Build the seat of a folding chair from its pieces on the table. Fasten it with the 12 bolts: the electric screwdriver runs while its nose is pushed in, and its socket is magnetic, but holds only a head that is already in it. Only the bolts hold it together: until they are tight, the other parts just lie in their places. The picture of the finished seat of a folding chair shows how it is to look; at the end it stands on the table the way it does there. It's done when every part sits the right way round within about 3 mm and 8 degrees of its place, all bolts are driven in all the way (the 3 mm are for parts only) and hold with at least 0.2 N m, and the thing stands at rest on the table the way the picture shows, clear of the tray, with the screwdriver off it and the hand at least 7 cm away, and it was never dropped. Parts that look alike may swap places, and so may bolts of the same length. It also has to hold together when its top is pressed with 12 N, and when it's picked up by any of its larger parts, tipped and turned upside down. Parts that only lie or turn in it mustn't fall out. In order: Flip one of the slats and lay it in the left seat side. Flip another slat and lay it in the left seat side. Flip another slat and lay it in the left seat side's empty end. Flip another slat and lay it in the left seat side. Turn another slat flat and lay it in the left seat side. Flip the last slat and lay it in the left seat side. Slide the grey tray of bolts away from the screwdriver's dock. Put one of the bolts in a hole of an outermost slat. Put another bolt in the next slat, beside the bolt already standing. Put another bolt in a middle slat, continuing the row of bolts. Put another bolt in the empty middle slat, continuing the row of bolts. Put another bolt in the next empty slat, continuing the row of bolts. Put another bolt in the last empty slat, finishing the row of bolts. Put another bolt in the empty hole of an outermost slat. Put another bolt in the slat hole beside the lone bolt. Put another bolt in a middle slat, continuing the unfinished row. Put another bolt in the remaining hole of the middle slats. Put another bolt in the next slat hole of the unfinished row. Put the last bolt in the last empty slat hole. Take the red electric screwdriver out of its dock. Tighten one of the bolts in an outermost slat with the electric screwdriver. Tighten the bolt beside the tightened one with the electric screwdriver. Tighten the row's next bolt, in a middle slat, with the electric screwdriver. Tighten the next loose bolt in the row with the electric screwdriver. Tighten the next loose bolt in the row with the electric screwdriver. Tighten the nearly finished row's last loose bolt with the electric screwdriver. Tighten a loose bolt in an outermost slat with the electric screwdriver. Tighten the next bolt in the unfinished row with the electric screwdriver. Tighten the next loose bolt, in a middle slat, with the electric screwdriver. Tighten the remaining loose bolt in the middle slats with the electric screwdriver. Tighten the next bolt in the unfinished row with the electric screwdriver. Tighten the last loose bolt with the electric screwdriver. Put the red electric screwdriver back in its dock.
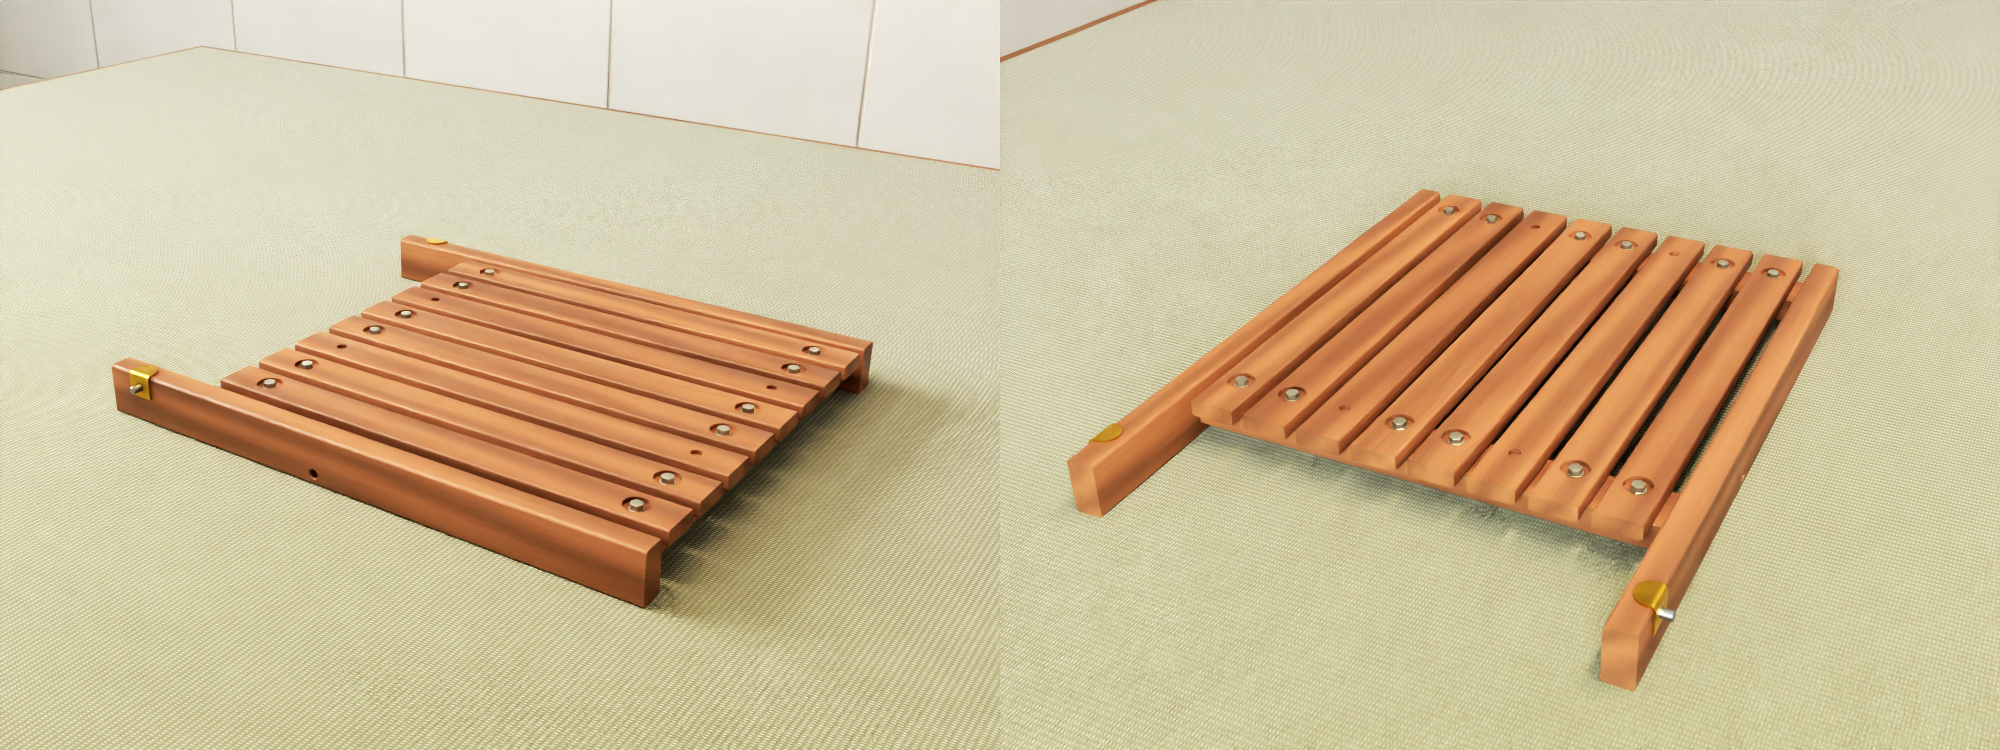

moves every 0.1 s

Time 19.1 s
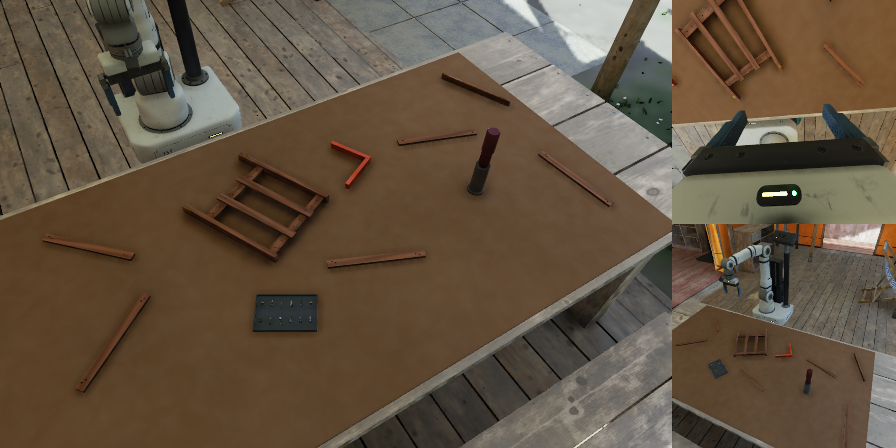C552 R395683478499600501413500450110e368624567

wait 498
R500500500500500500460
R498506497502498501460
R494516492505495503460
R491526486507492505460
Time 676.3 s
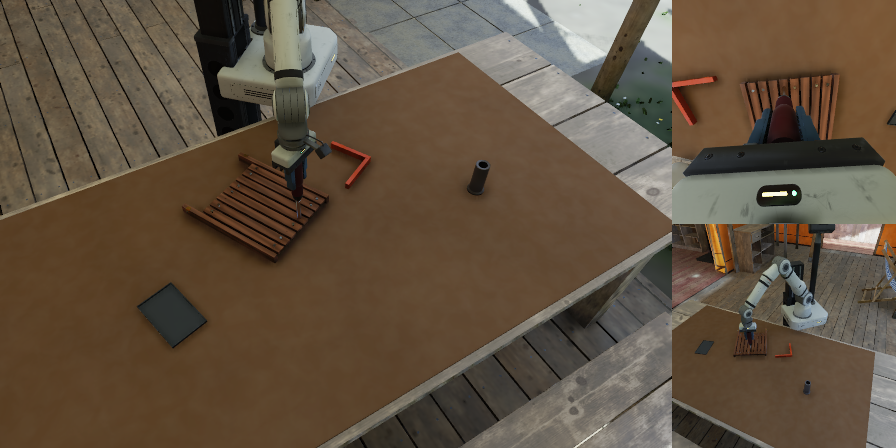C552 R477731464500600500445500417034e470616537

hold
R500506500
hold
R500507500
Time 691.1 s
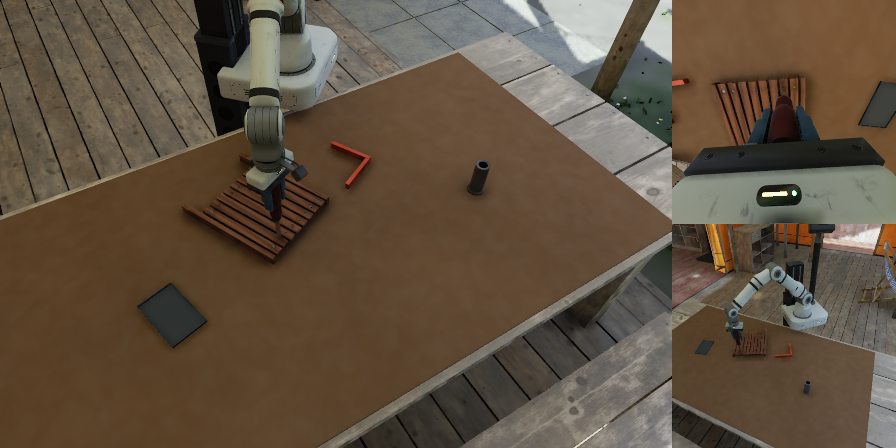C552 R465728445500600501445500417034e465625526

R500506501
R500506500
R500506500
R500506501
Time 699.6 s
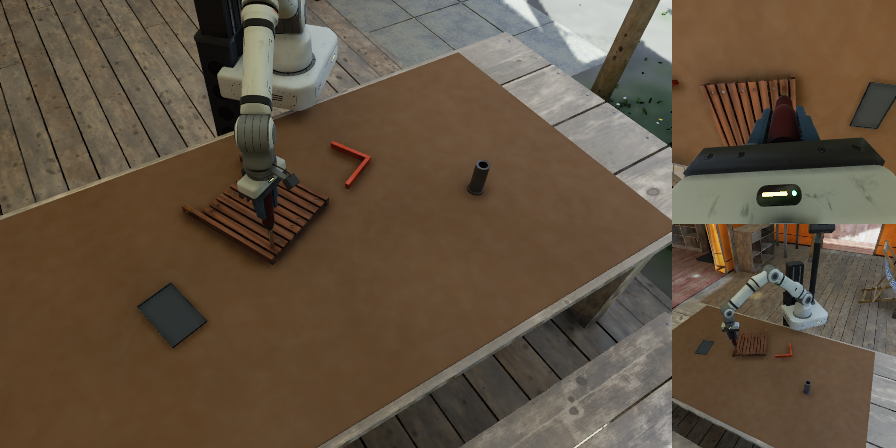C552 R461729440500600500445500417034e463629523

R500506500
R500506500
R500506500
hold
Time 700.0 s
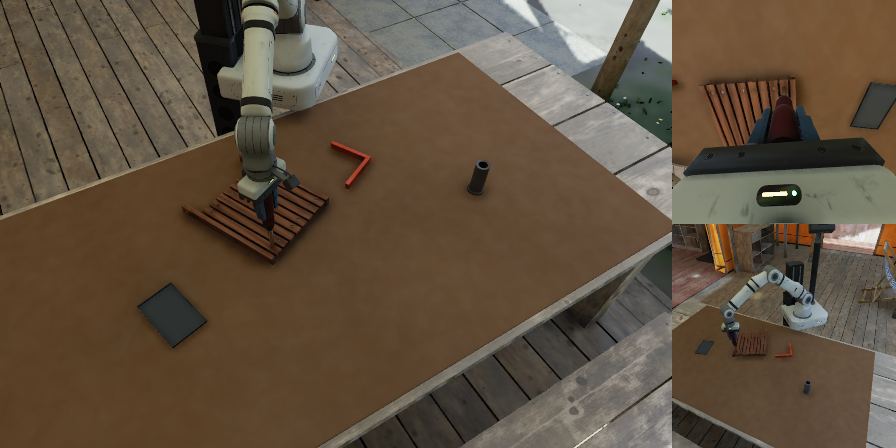C552 R461730440500600500445500417034e463630522

hold
hold
hold
hold
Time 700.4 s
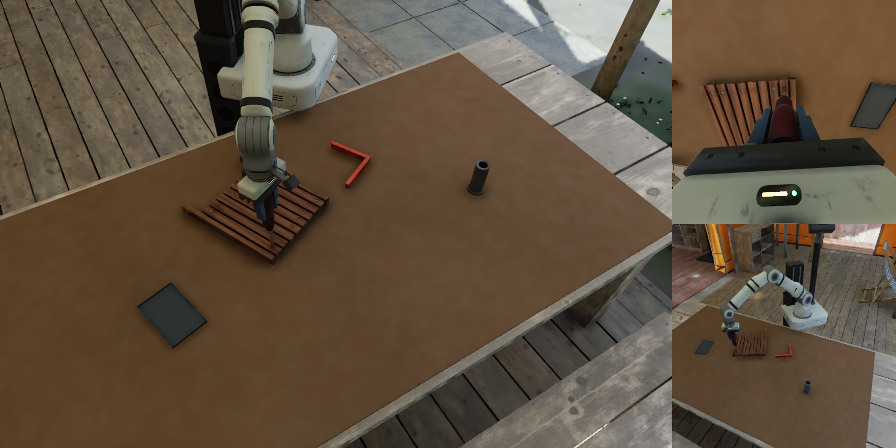C552 R461730440500600500445500417034e463630522

hold
R499506500
hold
R500506500
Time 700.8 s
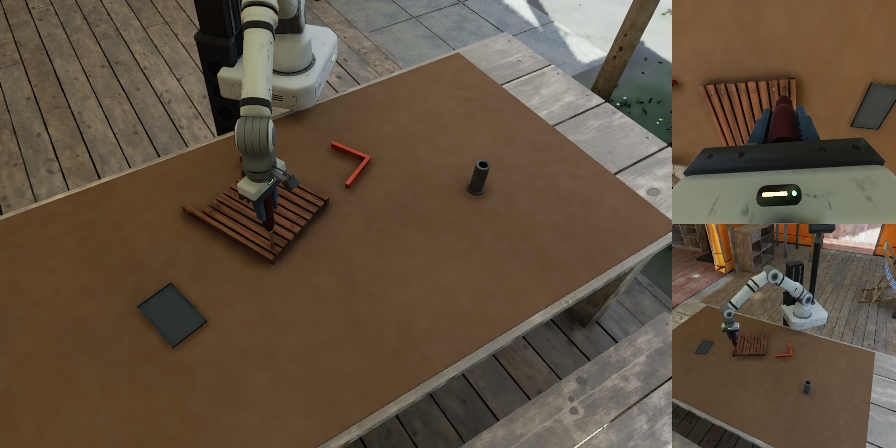C552 R461730439500600500445500417034e463630522

R500507500
hold
hold
hold
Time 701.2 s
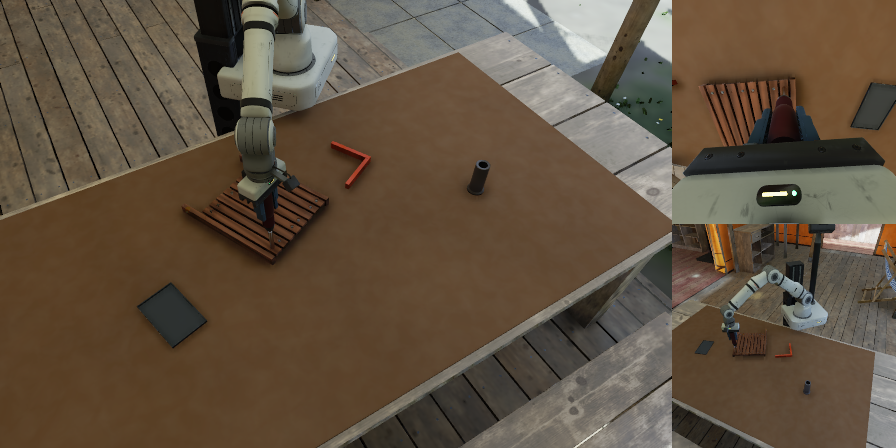C552 R461730439500600500445500417034e463630522

R500507501
hold
R500507500
hold
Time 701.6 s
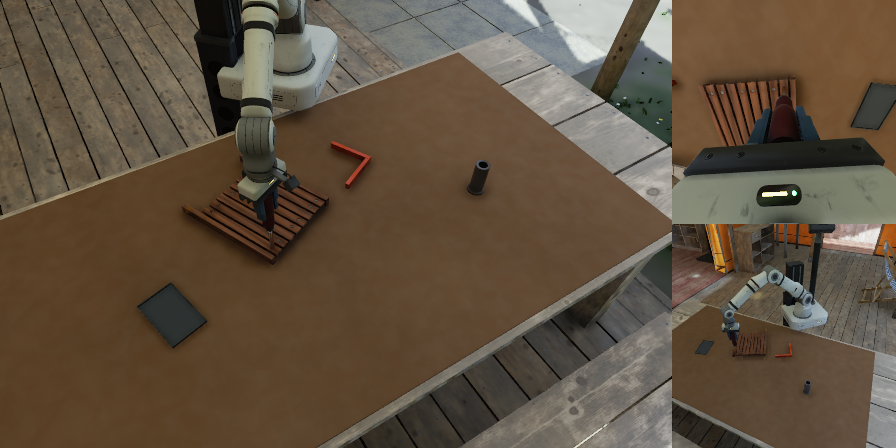C552 R461730440500600500445500417034e463630522

R499507500
hold
hold
R500507500
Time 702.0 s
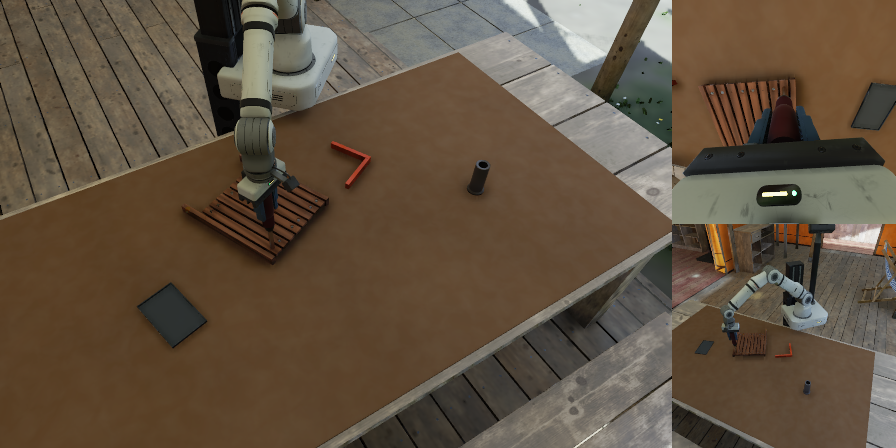C552 R461731439500600500445500417034e463630522

hold
R500508500
hold
hold
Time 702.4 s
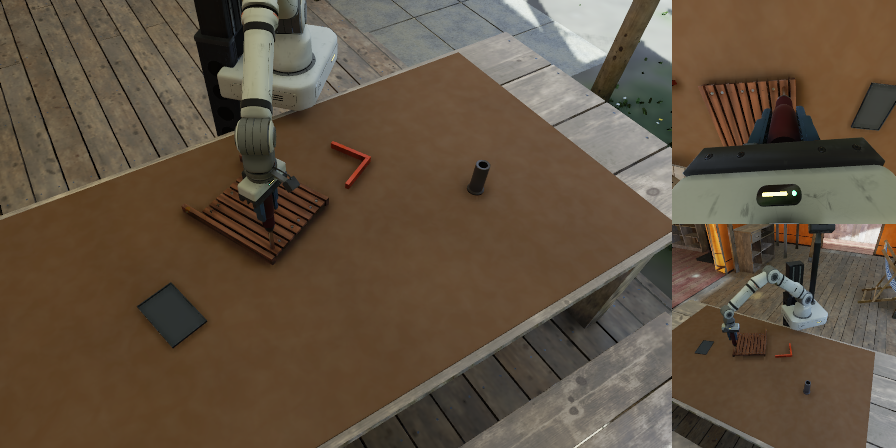C552 R461731439500600500445500417034e463630522

hold
hold
hold
hold
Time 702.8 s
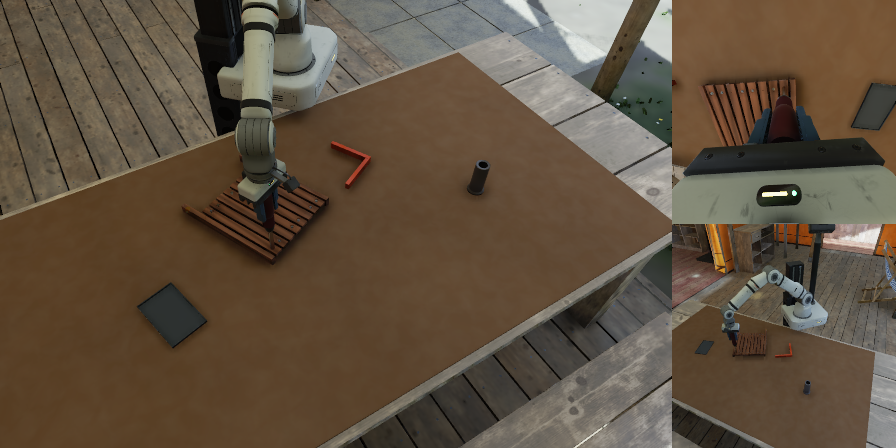C552 R461731439500600500445500417034e463630522

hold
hold
R500507501
hold
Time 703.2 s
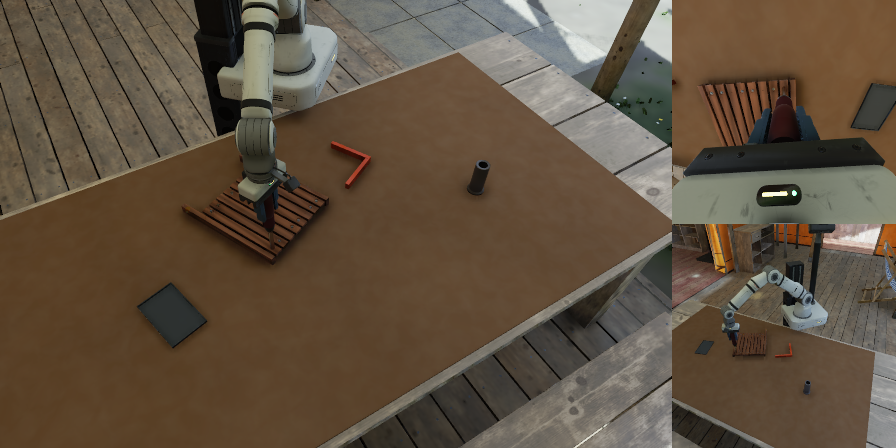C552 R461731440500600500445500416034e463630522

hold
hold
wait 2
R502505504498500502500
R506502510494500505500
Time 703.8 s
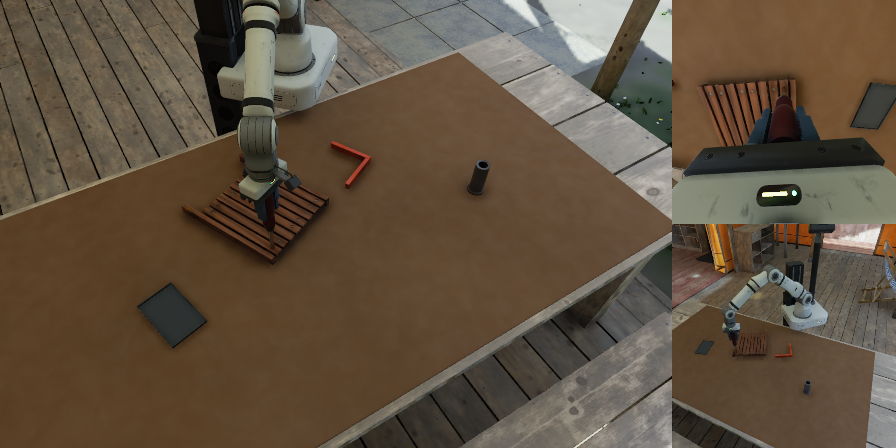C552 R462731440498600497445497417034e463629523

R510501516490500507500
R512501521487500509500
R513503522487500510500
R514505522487500510500
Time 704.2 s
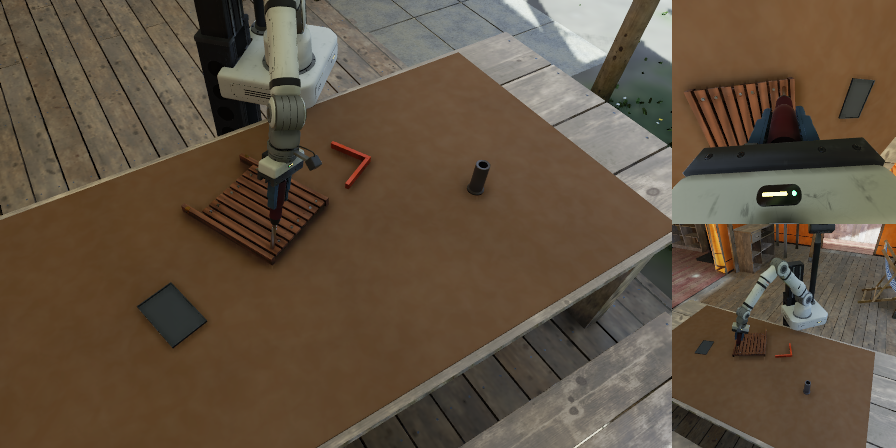C552 R467731448483595475448470420034e469619534

R512505518489501508500
R509503514493500505500
R504499507497500502500
R500494503
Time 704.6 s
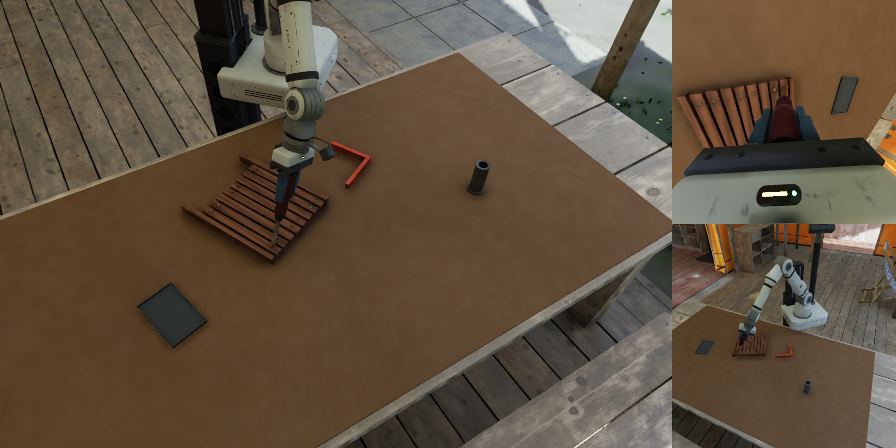C552 R470732453476591465450458424034e473615539

R489488500505500497500
R476484497509500494500
R465486500512500492500
R459490505513500491500
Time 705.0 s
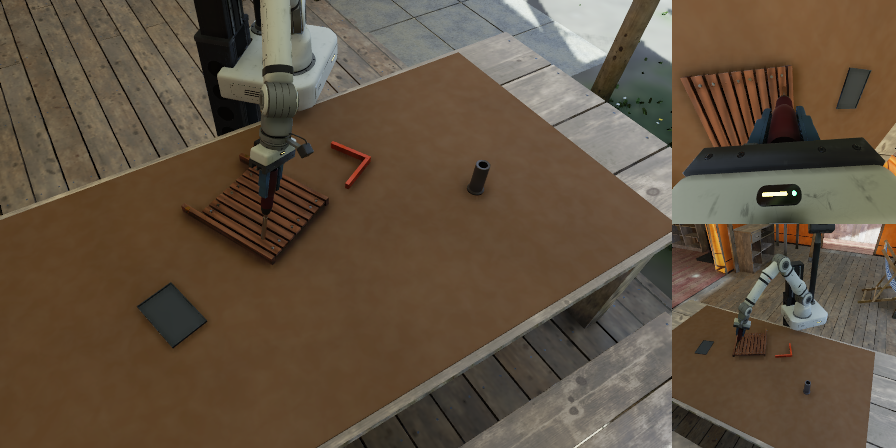C552 R459727453485597479447474420034e467614540

R455491509512500492500
R451491511512500492500
R451493513510500494500
R452495516508500495500
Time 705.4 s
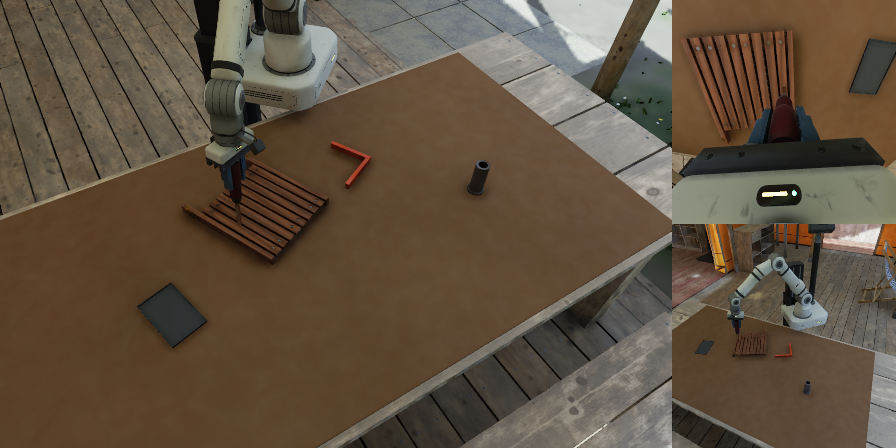C552 R439724458496600495445493417034e455616538

R456497519506500496500
R460499521504500498500
R467501520503500499500
R474500517
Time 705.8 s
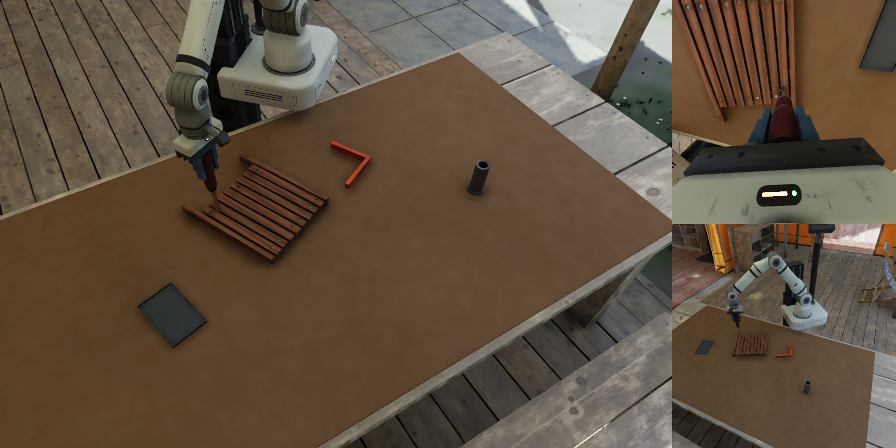C552 R423724466500600500445500417034e447615540

R484499510
R493499504
R499499501
hold
hold
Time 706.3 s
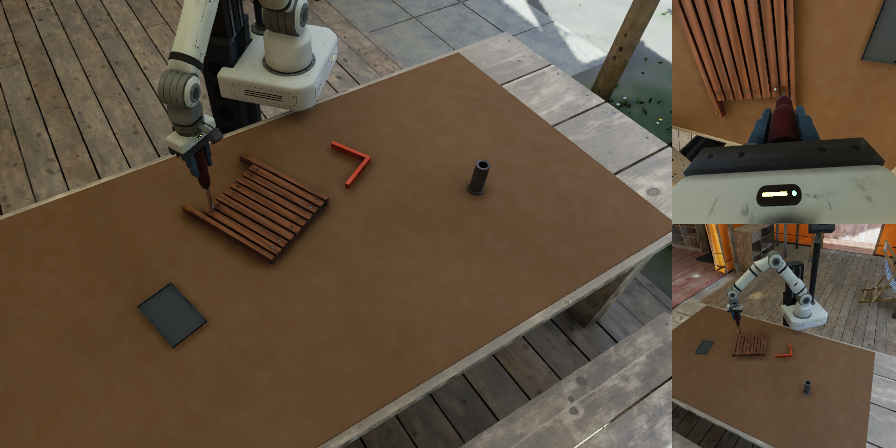C552 R420724468500600501445500417034e445615542

hold
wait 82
R497502501
R494505503
R495506503
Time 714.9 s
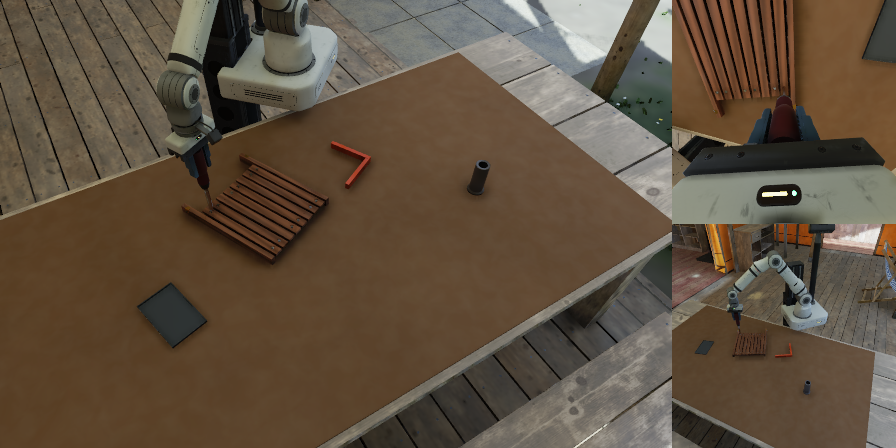C552 R419725468500600501445500417034e444615541

R498505501
R500504500
R500504500
R500503500
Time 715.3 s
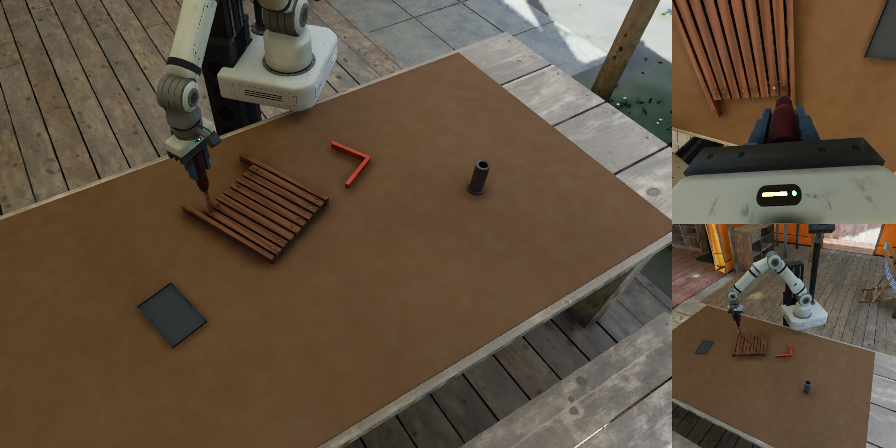C552 R418728469500600501445500417034e444616540

R500503500
R500503500
R500504500
R500505500
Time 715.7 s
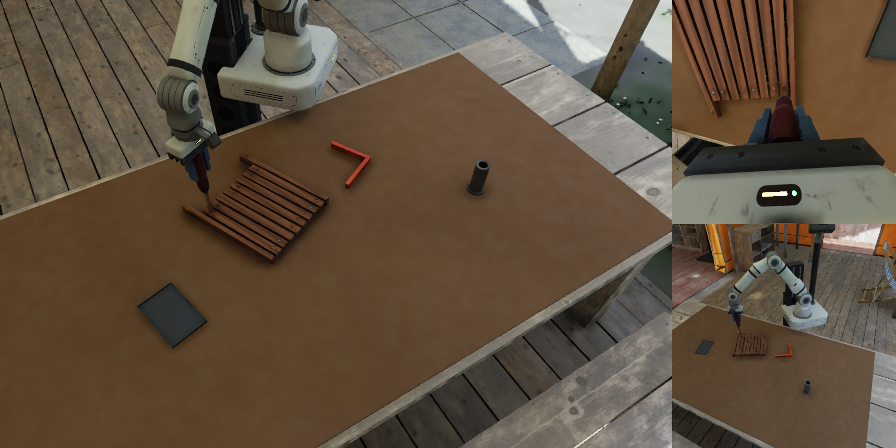C552 R418728469500600500445500417034e444617540

R500506500
R500506500
R500505500
hold
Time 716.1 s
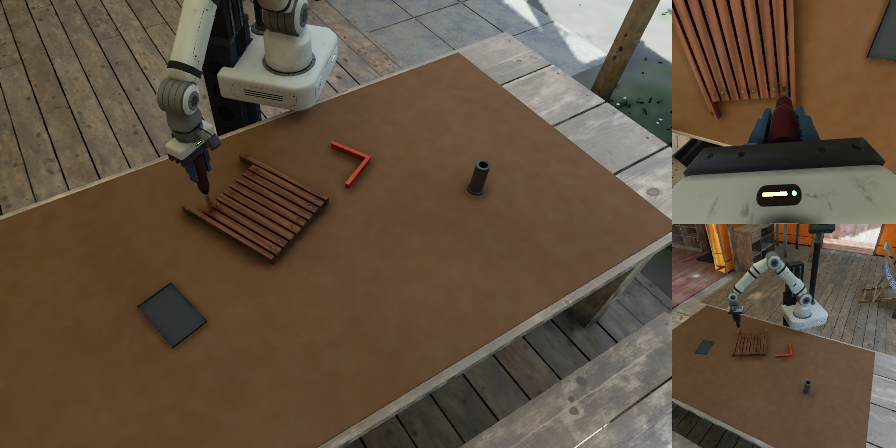C552 R418729469500600500445500417034e443617539

hold
hold
hold
R500504500
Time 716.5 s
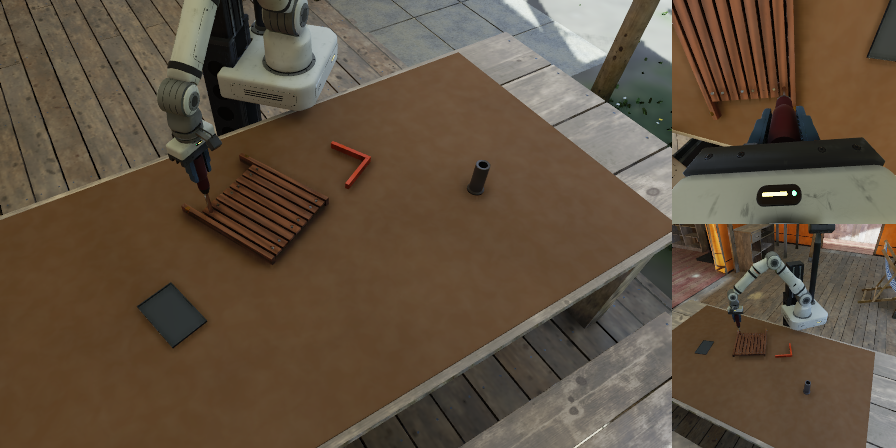C552 R418729469500600500445500417034e443617539

hold
R500505500
R500506500
hold
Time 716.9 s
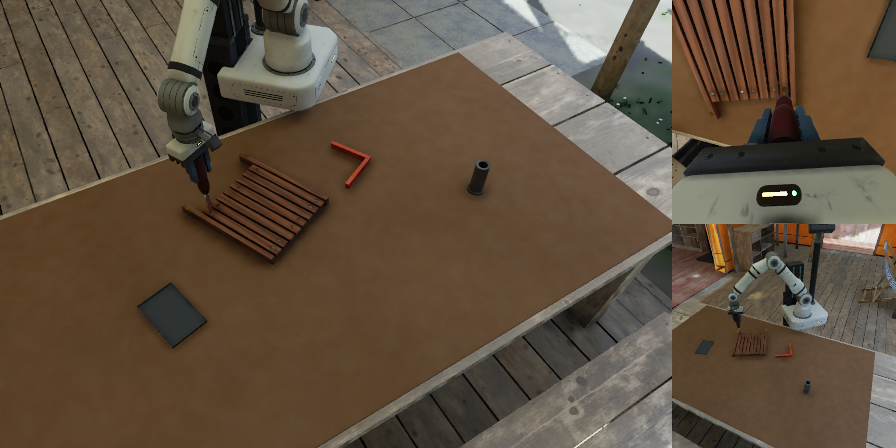C552 R418730469500600500445500417034e443617539

hold
R500506500
hold
hold
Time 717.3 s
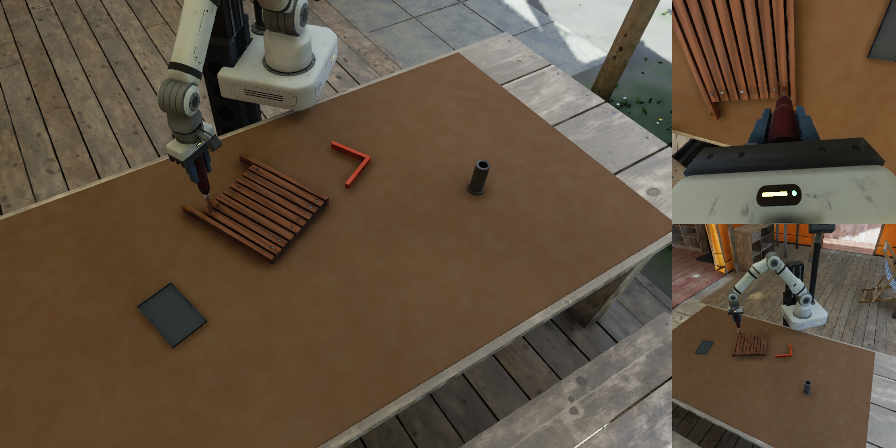C552 R418730469500600500445500417034e443617539

R500506500
hold
R500506500
R500507500
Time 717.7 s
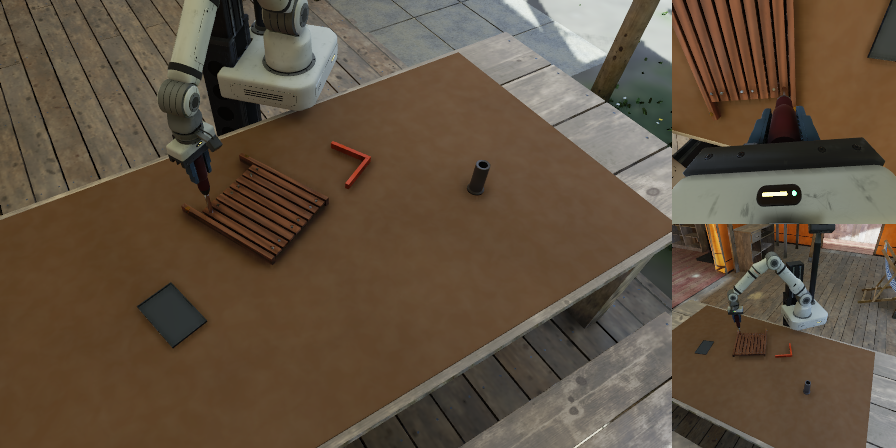C552 R418730469500600501445500417034e443617539

hold
hold
R500506500
hold
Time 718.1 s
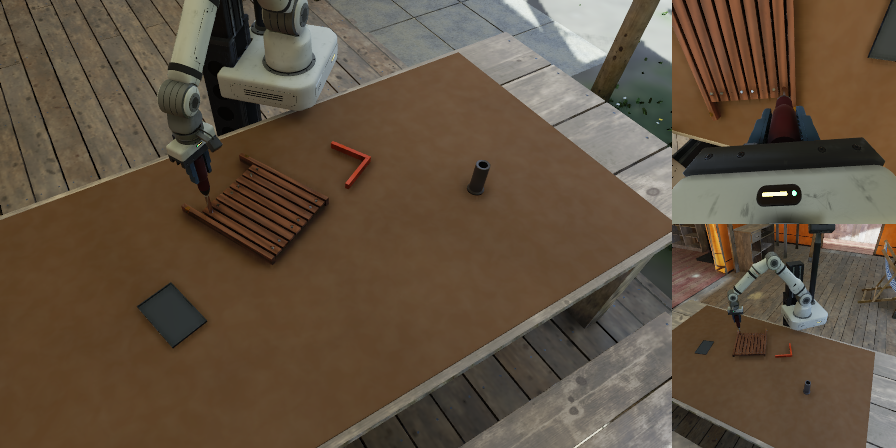C552 R418730469500600501445500417034e443617539

hold
R500506500
hold
R500507500
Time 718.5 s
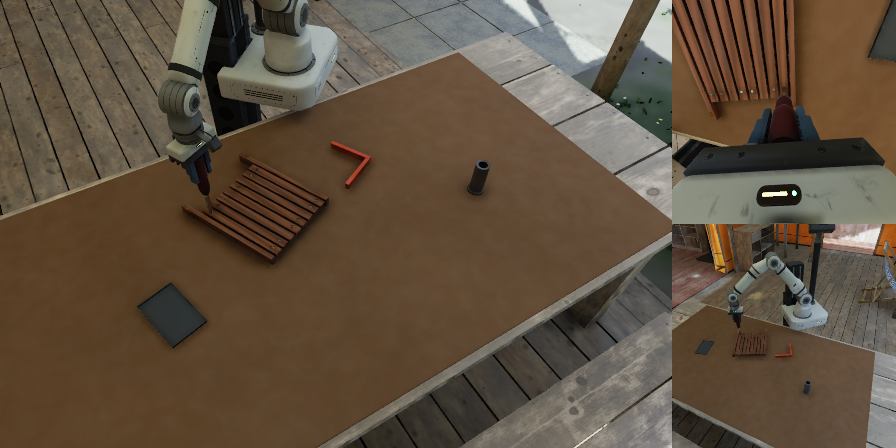C552 R418731469500600501445500417034e443617539

hold
hold
hold
hold
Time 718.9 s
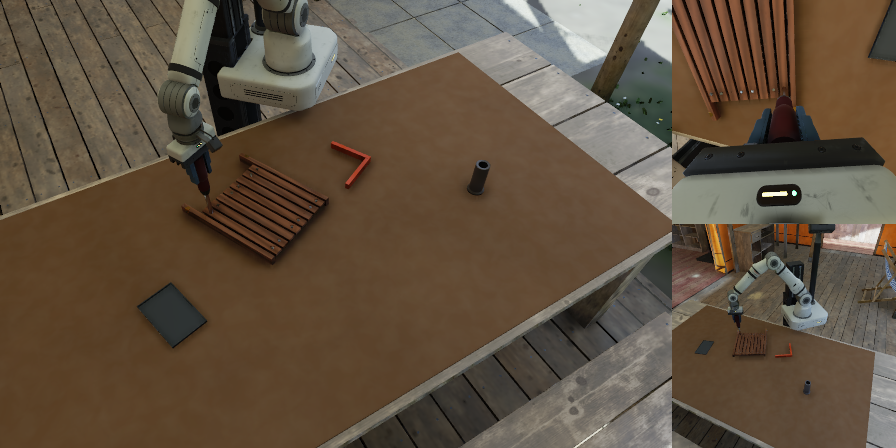C552 R418731469500600501445500417034e443618539

hold
hold
hold
hold
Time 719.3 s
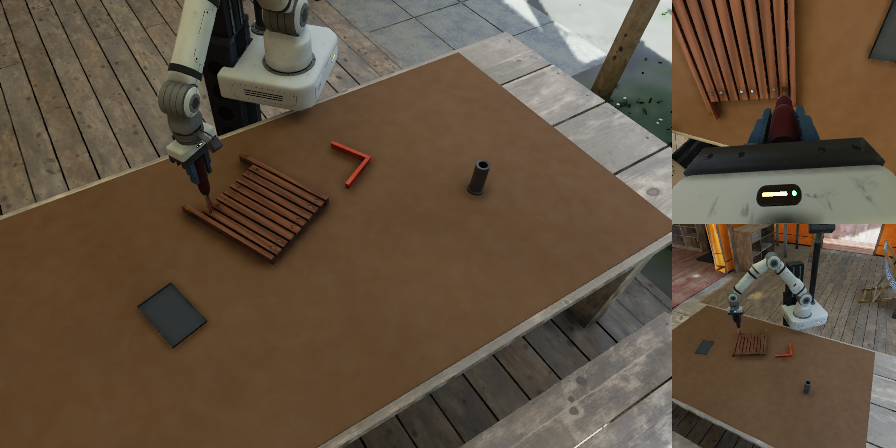C552 R418731469500600501445500416034e443618539

hold
hold
hold
hold
R497504497502500499500
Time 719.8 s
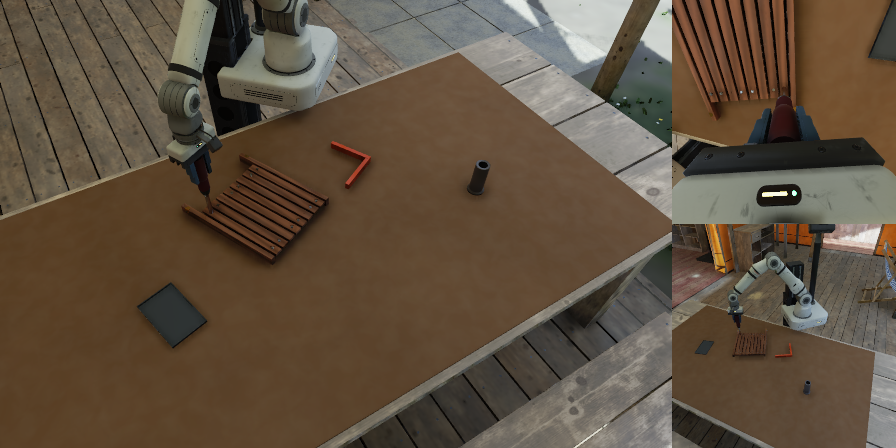C552 R418731468500600501445501417034e443618539

R494501491506500496500
R490501484511500493500
R487503480513500492500
R486505479514500491500
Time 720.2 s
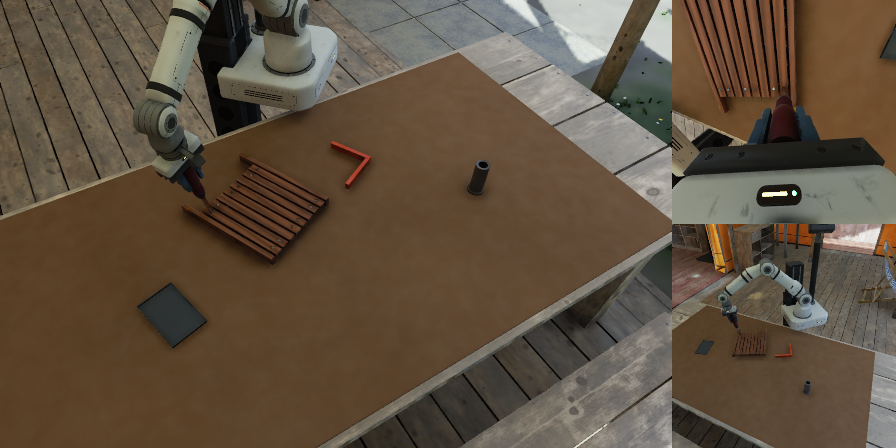C552 R414731462512597519446522419034e438628529

R486506479514500491500
R488506482512500492500
R491504487508500494500
R495500495504500497500
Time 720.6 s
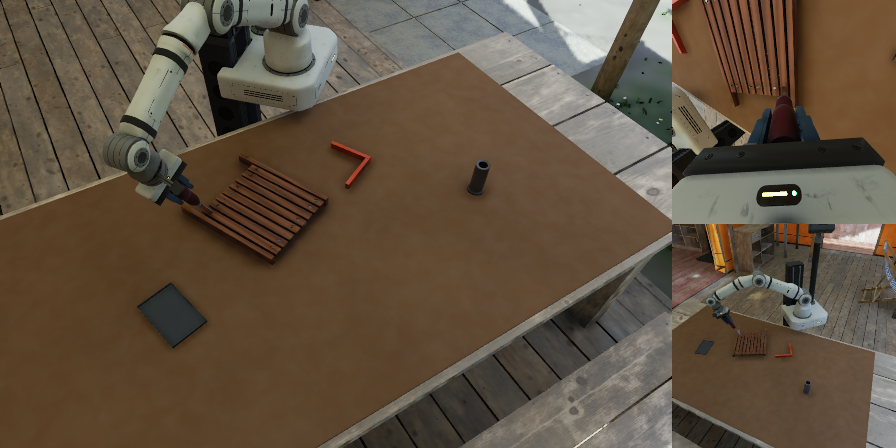C552 R410733455523591536450542424034e430648516

R500494501500500500500
R506488508495500504500
R513482517490500506500
R518481524487500508500
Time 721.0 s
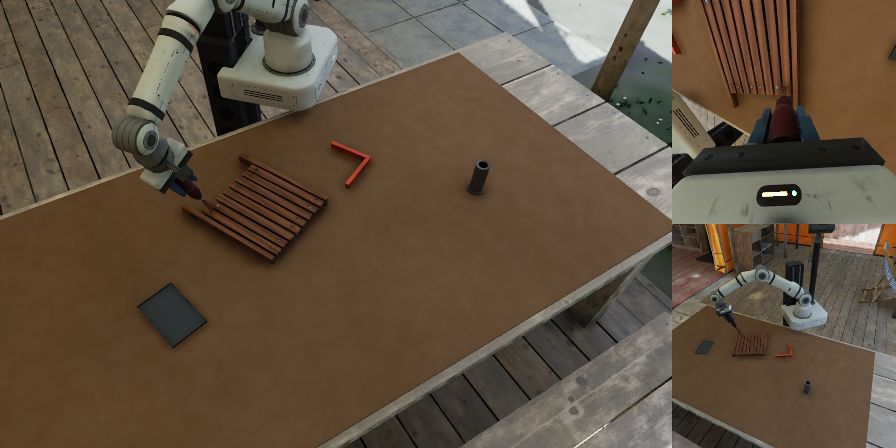C552 R413728460517595526448531421034e433638522

R520484528486500510500
R520489527486500510500
R518492525486500509500
R514495519489500507500
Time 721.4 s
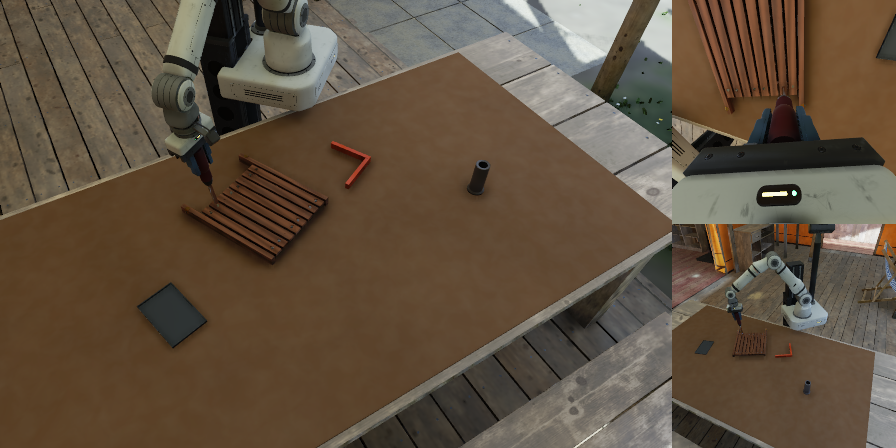C552 R420724470505600508445509417034e444617540

R510498513493500505500
R505500506496500503500
hold
hold
